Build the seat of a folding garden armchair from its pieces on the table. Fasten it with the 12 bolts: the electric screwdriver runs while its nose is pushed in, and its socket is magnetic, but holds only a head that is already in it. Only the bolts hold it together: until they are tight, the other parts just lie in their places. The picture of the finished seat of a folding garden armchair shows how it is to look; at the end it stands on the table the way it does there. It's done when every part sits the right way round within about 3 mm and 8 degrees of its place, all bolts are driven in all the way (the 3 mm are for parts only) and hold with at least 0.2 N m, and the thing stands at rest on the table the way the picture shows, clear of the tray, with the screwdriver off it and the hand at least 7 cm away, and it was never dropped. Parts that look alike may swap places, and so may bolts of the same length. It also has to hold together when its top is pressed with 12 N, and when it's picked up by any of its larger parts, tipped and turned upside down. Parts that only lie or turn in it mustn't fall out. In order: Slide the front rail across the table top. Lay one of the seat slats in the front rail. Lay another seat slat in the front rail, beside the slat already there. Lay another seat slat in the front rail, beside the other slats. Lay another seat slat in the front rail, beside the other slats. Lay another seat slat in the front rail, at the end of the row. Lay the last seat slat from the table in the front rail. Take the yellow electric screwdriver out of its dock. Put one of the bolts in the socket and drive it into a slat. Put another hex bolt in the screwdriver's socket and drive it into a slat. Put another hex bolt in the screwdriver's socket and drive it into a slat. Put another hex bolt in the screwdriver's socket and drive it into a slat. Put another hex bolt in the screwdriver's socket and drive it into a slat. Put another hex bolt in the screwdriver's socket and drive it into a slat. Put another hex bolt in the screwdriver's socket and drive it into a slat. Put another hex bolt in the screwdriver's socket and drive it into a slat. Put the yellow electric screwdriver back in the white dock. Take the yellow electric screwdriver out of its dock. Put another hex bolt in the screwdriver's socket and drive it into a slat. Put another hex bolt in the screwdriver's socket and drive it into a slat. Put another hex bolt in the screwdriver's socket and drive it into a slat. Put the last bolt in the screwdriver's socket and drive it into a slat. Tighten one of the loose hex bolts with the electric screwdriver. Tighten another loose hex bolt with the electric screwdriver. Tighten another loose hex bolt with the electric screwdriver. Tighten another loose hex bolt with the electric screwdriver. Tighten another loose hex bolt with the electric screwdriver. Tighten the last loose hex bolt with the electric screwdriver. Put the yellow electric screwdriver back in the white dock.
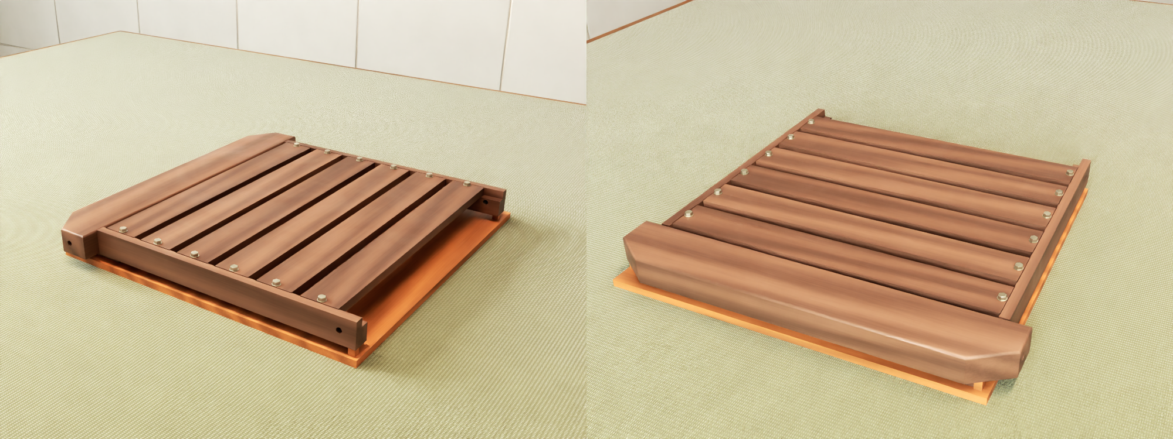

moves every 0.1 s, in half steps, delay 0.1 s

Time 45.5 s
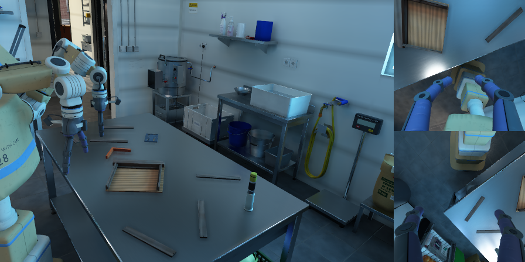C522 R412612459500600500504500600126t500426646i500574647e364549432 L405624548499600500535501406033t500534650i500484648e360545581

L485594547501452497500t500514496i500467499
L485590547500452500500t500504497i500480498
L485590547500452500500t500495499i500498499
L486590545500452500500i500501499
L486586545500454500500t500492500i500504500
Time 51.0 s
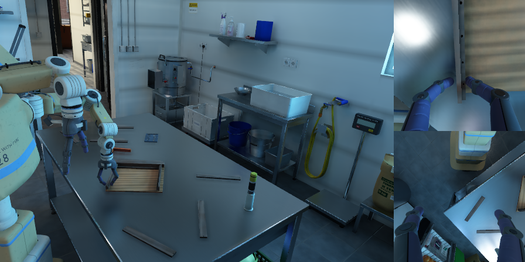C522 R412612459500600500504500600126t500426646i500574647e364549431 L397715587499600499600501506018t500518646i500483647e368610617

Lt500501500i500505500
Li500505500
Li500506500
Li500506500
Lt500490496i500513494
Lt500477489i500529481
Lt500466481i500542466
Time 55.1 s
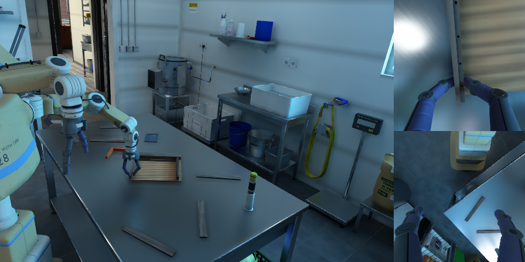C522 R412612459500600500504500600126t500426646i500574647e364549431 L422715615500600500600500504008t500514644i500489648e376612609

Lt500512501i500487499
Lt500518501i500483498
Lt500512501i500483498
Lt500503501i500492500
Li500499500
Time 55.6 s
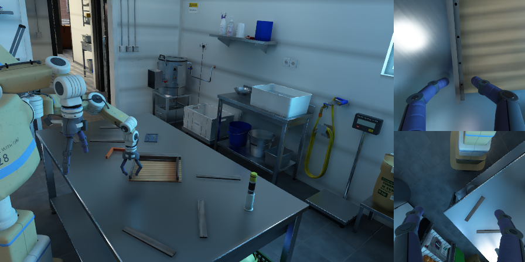C522 R412612459500600500504500600126t500426646i500574647e364549431 L422715615500600500600500504042t500530645i500471646e376612609

hold
Li500502500
hold
L497486499t500502500i500500501
L497464499i500499500
L498440497t500503500i500498500
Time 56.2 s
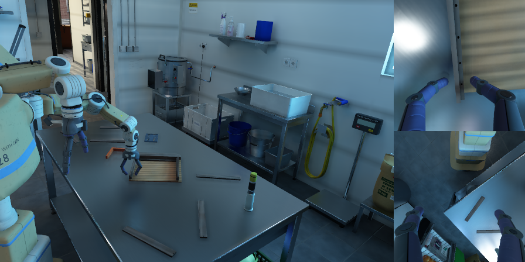C522 R412612459500600500504500600126t500426646i500574647e364549431 L422714615500600500600500504039t500528646i500472647e376612609

L496422498
L494426499t500502500i500498500
L496440498499500503500
L499462498
L501482497
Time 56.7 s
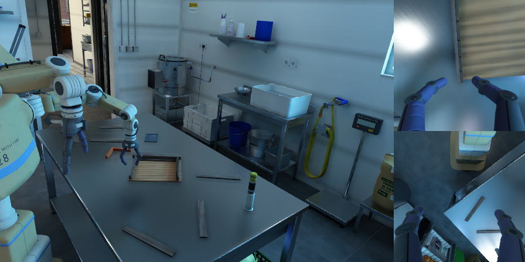C522 R412612459500600500504500600126t500426646i500574647e364549431 L422698615500600500600500504044t500531646i500470647e373603613

L498494497
hold
hold
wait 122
L497488492
L494472480
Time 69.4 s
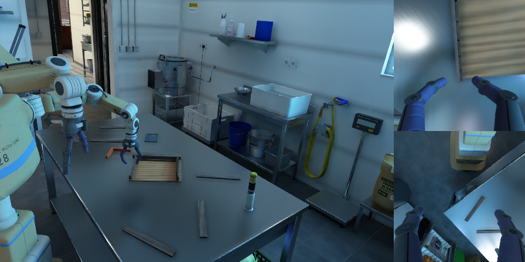C522 R412612459500600500504500600126t500426646i500574647e364549431 L422697615499600499600501504044t500531646i500470647e373602613

L495452465
L497434450
L497422443
L495418439
L492420439e506452484
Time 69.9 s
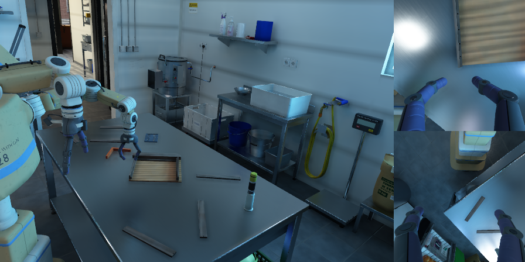C522 R412612459500600500504500600126t500426646i500574647e364549431 L422684606500600500600500504045t500531646i500470647e372595614

L493416433e508438476
L494418435e508432469
L493426440
L495434451e506448468
L495450463
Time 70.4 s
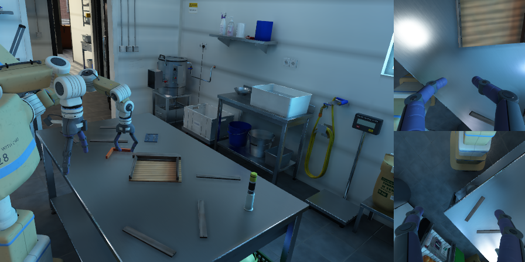C522 R412612459500600500504500600126t500426646i500574647e364549431 L421666592500600500600500504045t500531646i500470647e372581609

L497466476
hold
hold
hold
L496496498
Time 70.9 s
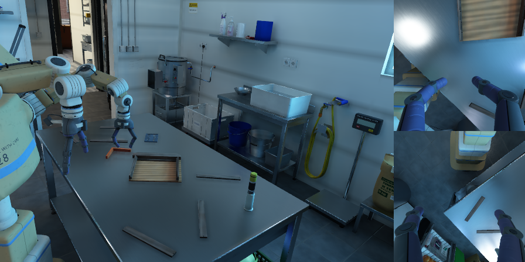C522 R412612459500600500504500600126t500426646i500574647e364549431 L420657585499600500600501504045t500531646i500470647e372575606

hold
hold
hold
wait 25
B501498500
B504494501
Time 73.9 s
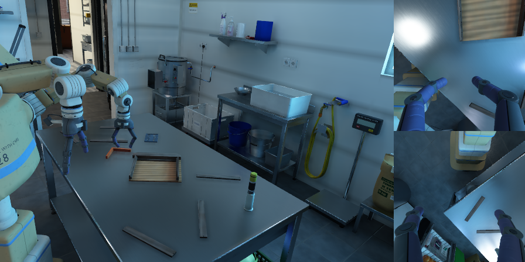C522 R412612459500600500504500600126t500426646i500574647e364549431 L420657585499600500600501504045t500531646i500470647e372575606

B507489503
B511484505
B514479506
B517474506
B521468508
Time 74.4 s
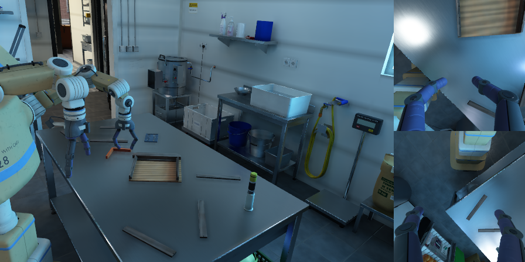C522 R417612454500600500503500600126t500426646i500574647e369549425 L423657580499600500600501505045t500531646i500470647e375575599

B525464509
B528459511
B530455511
B532451512
B535448513
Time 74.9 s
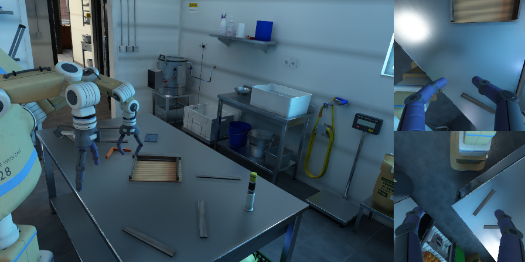C522 R431612437500600500499500600126t500426646i500574647e384549407 L433657564499600499600501508045t500531646i500470647e383575581

B536446514
B539442515
B540440515
B541440515
B542438516
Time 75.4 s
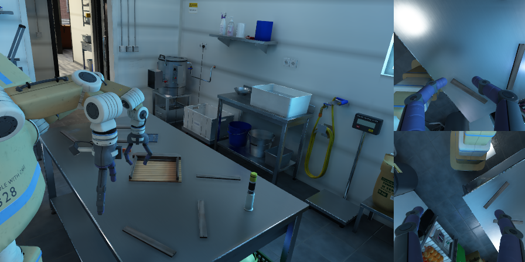C522 R452612414500600500494500600126t500426646i500574647e406549381 L447657540499600500599501513045t500531646i500470647e397575555

B542438516
B544435517
B544436517
B542438516
B541439515
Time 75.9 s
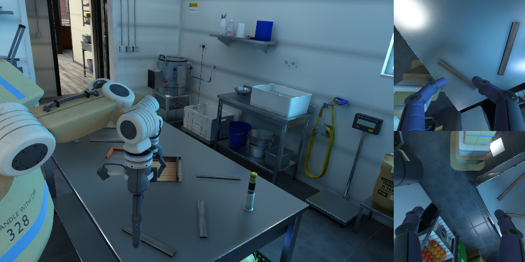C522 R478612388500600500488500599126t500426646i500574647e434549353 L466657514499600500598501519045t500531646i500470647e415575527

B540441515
B540441515
B538443515
B535447513
B534450512
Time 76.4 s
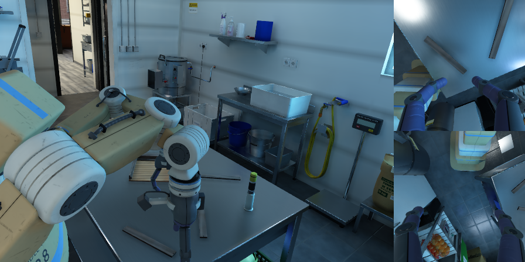C522 R501612368500600500483500599126t500426646i500574647e462549329 L482657494499600499597501524045t500531646i500470647e432575501

B531454512
B528459511
B525462510
B522467508
B519471507
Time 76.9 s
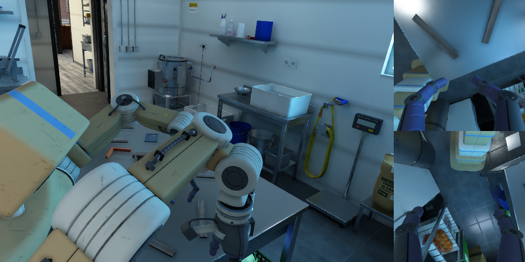C522 R523612350500600500478500598126t500426646i500574647e483549311 L499657474499600499596501529045t500531646i500470647e447575482

B516476506
B513481505
B509487504
B505492502
hold
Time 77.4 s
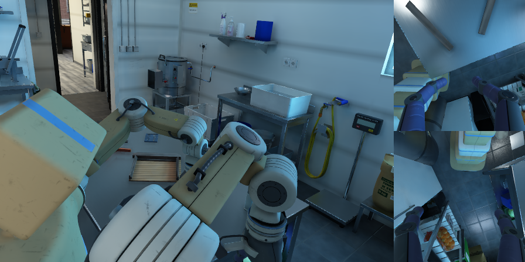C522 R533612343500600500477500597126t500426646i500574647e494549303 L507657467499600500595501531045t500531646i500470647e454575473

hold
hold
hold
hold
hold
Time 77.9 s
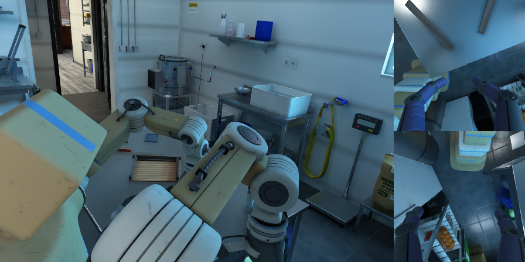C522 R534612342500600500476500597126t500426646i500574647e495549302 L507657466500600499595501531045t500531646i500470647e455575472

hold
hold
hold
hold
hold
B501500501
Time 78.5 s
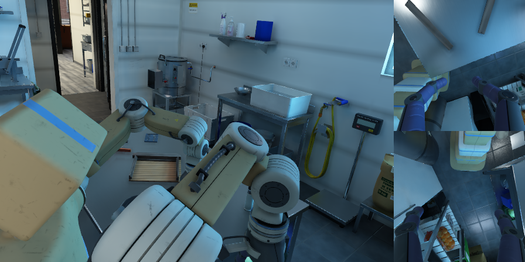C522 R534612342500600500476500597126t500426646i500574647e495549302 L507657466499600499595501531045t500531646i500470647e455575472

B503498504
B507496508
B511495512
B516493516
B520491521
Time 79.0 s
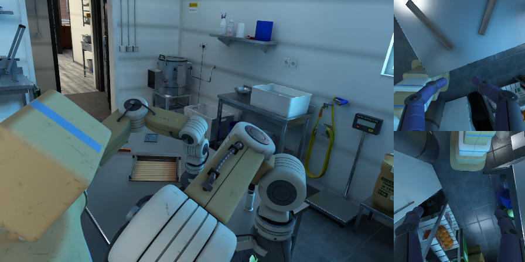C522 R538612344500600500474500596126t500426646i500574647e499549303 L508657467500600499594501533045t500531646i500470647e456575472

B523490525
B526489528
B530487532
B533485536
B536484539
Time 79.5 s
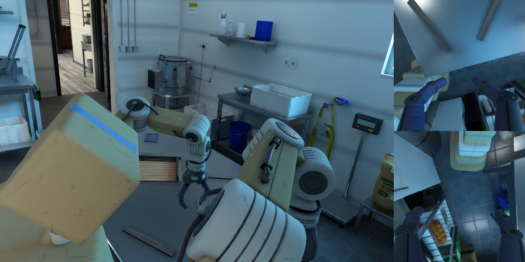C522 R550612352500600500465500594126t500426646i500574647e516549307 L509657471500600499591501541045t500531646i500470647e457575472

B538484541
B541483543
B544481547
B545481549
B546481549
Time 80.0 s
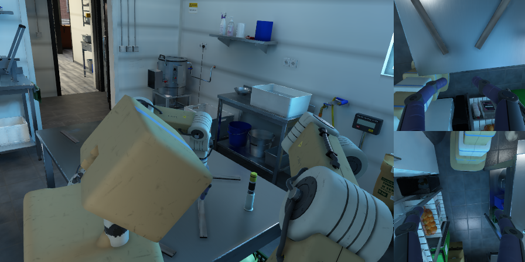C522 R572612369500600500450500586126t500426646i500574647e543549318 L511657480500600499582501557045t500531646i500470647e460575471

B548480550
B548480551
B548480552
B549480552
B549480552
